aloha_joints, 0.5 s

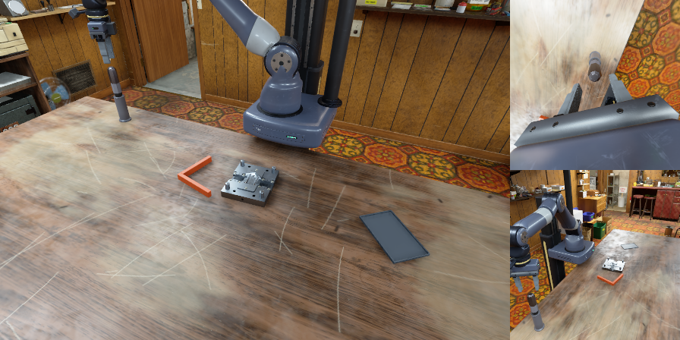R joints 76 56 36 0 87 -18, 213 -604 1007, 1 -1 -100, -84 -54 0, 54. Torso joints 490. Base. Camera 984 309 1318, -73 -32 -60, -41 91 2
[1.325, 0.978, 0.629, 0.004, 1.520, -0.322, 0.49, 0.490, 0.000, 0.000, 0.000]

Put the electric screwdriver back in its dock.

done
